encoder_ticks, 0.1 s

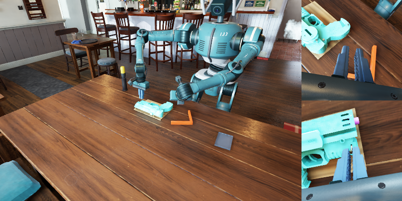R joints 95 56 -124 95 -90 59 38, 461 -329 839, 2 1 -100, 0 -100 -1, 6. L joints 72 -3 -66 29 -74 105 67, 488 -30 932, -61 -47 -64, -57 82 -5, 12. Torso joints 414. Base. Camera 1279 373 1443, -69 -52 -51, -59 80 -3
3130,2680,642,3123,1029,2723,2480,6,2863,2016,1299,2374,1210,3240,2807,12,414,0,0,2048

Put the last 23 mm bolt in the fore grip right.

3124,2677,642,3119,1026,2717,2480,0,2864,2016,1299,2374,1211,3241,2807,12,414,0,0,2048
